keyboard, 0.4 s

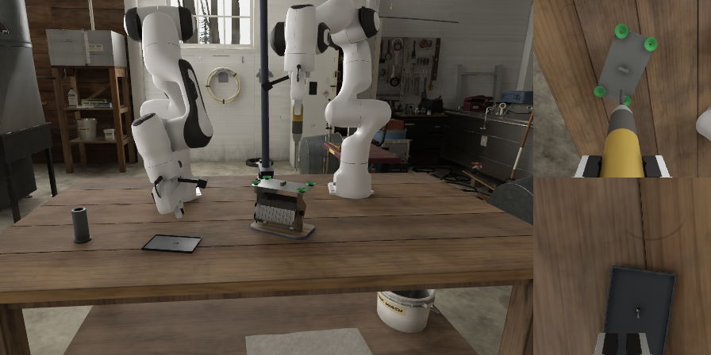R -249 379 998, 28 96 2, 0 2 -100, 7. L 93 93 1095, -1 100 0, 12 0 99, 32. Camera 473, 0 27 96, 100 -1 0

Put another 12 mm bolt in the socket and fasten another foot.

R> a16 f43 s18 e1 j14 z2 L> d41 f21 w3 x31
